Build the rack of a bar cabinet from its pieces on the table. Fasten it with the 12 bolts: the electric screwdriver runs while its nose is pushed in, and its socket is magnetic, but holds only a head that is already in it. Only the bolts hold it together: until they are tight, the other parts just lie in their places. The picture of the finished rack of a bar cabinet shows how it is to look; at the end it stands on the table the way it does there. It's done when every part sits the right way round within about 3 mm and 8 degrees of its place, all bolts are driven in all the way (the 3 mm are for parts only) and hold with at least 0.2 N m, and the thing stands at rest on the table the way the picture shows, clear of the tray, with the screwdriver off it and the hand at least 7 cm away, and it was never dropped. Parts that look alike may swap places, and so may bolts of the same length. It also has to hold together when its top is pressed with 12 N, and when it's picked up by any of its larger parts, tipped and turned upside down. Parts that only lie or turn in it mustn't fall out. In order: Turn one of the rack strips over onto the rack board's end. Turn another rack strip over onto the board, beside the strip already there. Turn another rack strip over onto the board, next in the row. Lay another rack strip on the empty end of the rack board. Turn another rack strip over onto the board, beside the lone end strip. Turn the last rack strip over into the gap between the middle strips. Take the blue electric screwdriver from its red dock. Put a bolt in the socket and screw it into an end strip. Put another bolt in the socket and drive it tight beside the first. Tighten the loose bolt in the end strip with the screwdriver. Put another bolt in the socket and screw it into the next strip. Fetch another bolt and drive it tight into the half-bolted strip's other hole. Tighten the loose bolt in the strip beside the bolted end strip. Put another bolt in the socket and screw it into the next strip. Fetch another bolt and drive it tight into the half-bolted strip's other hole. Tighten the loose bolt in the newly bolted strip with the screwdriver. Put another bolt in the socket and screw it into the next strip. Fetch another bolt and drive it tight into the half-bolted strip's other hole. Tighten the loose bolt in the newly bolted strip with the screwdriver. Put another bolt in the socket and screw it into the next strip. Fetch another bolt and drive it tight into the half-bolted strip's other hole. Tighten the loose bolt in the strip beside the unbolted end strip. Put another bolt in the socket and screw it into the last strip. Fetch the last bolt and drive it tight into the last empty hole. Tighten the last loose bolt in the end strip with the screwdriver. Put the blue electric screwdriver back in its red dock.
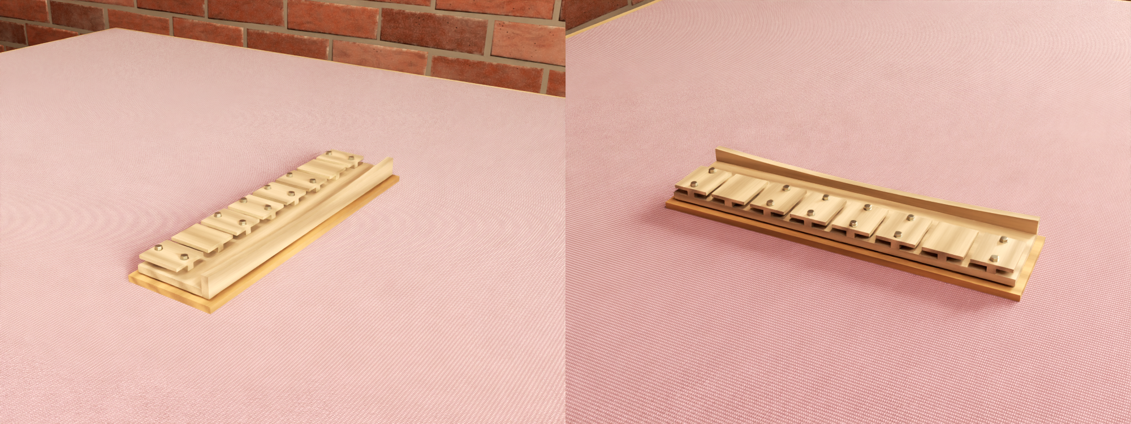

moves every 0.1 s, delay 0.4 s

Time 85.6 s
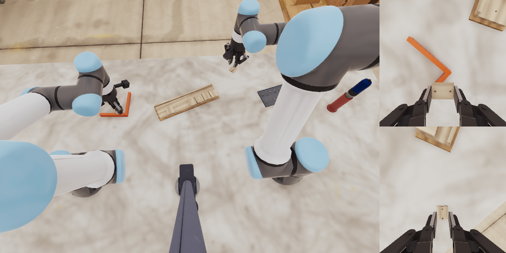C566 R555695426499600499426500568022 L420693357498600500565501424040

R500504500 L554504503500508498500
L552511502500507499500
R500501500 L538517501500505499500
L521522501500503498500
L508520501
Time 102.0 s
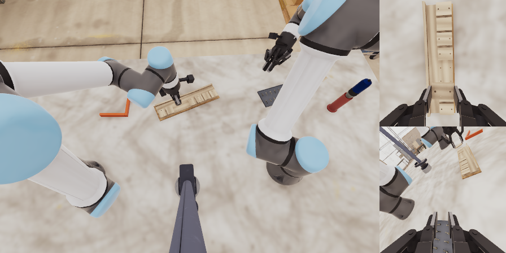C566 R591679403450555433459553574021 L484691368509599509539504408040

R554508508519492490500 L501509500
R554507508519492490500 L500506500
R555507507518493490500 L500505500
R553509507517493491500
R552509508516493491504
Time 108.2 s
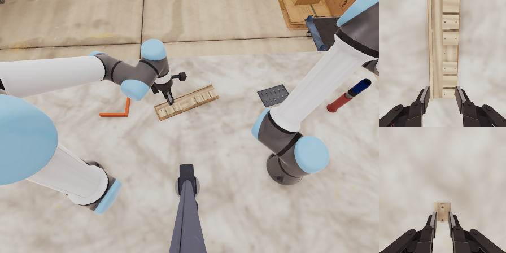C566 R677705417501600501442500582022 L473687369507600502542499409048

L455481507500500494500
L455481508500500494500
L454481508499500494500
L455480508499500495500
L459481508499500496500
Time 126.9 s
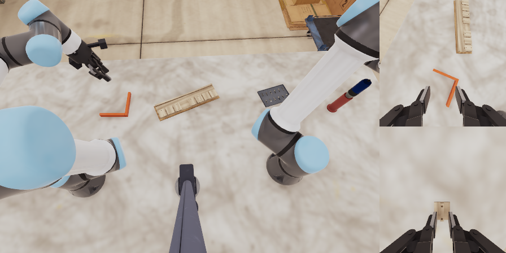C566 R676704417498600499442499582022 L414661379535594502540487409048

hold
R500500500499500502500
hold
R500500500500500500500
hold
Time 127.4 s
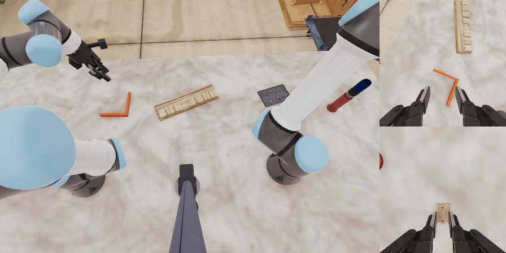C566 R676705417486599490442500582022 L414661379535594502540487409048

R501499500
R501497501501500499500
R501497501
R501498501
hold
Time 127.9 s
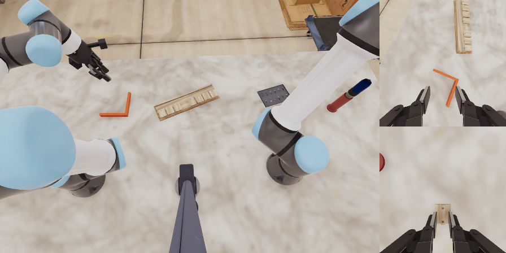C566 R676705417485598489442500582022 L414661379535594502540487409048

hold
hold
hold
hold
hold
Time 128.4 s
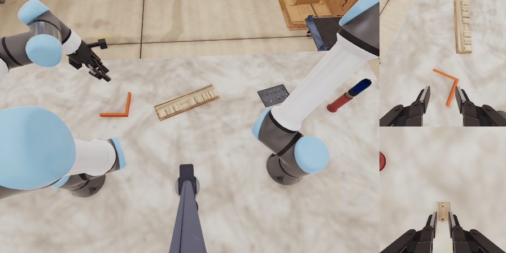C566 R677704417486598490442500582022 L414661379535594502540487409048

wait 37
R499502500
R499506499
R499508499
R499507499
R499504499
hold
hold
hold
hold
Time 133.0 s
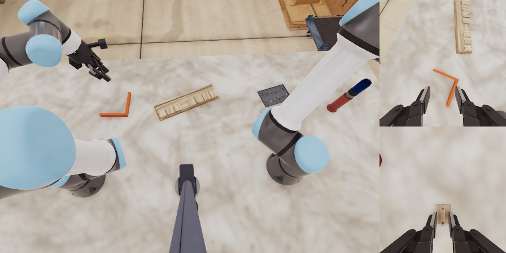C566 R676706417486598490442500582022 L414661379535594502540487409048

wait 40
R500500500500500500478
hold
hold
hold
hold
R500496500
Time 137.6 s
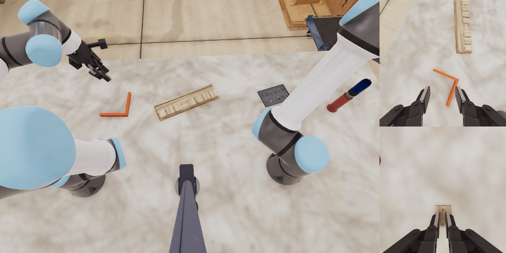C566 R676707417486598490442500582007 L414661379535594502540487409048

R500490500
R494480499498501501500
R484471498495502502500
R470470496492502503500
R457476494490503505500
R449483493488504506500
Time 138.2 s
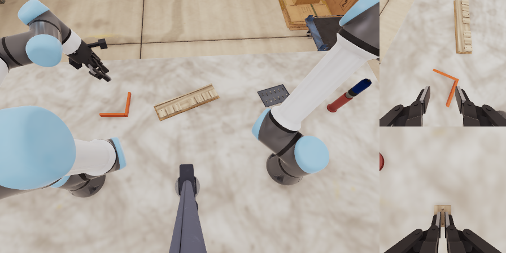C566 R676704416485598489442500582006 L414661379535594502540487409048

R448488494487504506500
R446491493485504506500 L501499500
R446490492485505507500 L504499499
R447490492484505508500 L509499498
R447489494483506508500 L513498498
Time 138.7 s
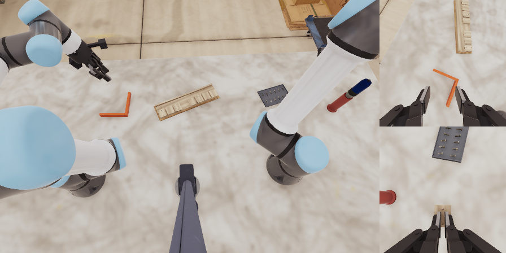C566 R655691413478594475447510584006 L414661379534594502540487409048

R448490494483506508500 L517497499502500499500
R447490494483506508500 L523497499504500498504
R446490493483506508500 L528497498507500496500
R445490493482506509500 L533496498511501494500
R445490493481506509500 L535496498513501493500
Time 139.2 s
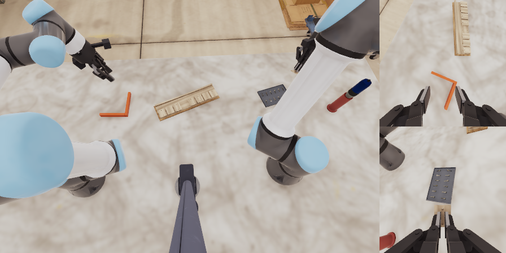C566 R626685409464580452453529583006 L419660378535594502540488409048

R448490493481507509500 L534497498514501492500
R447490492481507509500 L534497498516501491500
R447490492482507509500 L534495499517500491500
R447490492482507508500 L535495498517500491500
R447490493482507508500 L535496497518501490500
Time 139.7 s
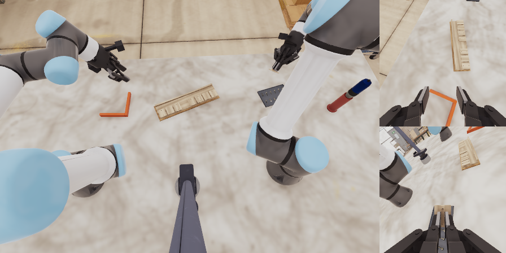C566 R600680406450558435456547576006 L434659378541590516538499408052

R446490493482507509500 L536497497518501490500
R447490493482507508500 L535496497518501490500
R448490493482506508500 L535495497518501490500
R448490494483506508500 L535496498517502490505
R447491495483507508500 L535497500516502490500
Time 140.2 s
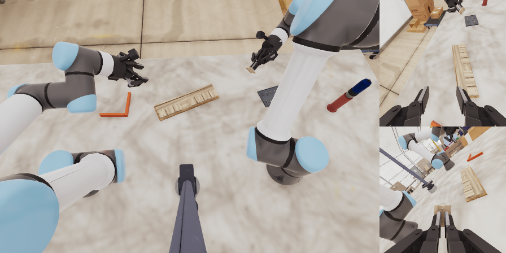C566 R567674401435523428456566561006 L455656377556571543539523411052

R447491495484506507500 L535497502516501491496
R448491495485506507500 L534499505514501492500
R447491495485506506500 L533502509512502492500
R448490494486505506500 L528504512509502494500
R448489493487505506500 L523506514506501496500
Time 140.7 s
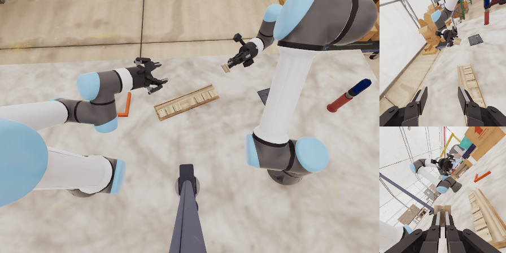C566 R538668397427492433452576543006 L474654376565546560542543420057

R451489491489505505500 L517506513
R458490489491504504500 L511504510
R468492490494503503500 L508503507501500499500
R481495493 L505503505
R492498496 L503501504
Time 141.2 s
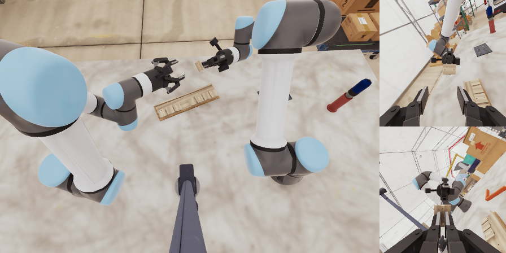C566 R510662393424469444447580528006 L489656382570530565545552427054

R497500498 L503501503
L502501502
hold
hold
hold
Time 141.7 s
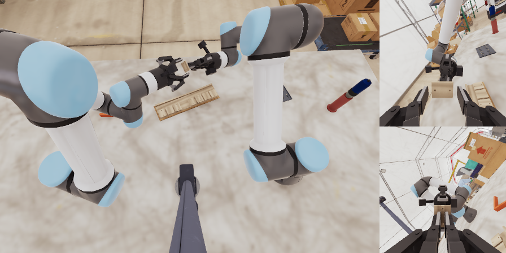C566 R497659389423462449445580524006 L493657385570529565546552428054

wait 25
L500500500500500500476
hold
hold
hold
R500499500500500500515
R500499500500500500514
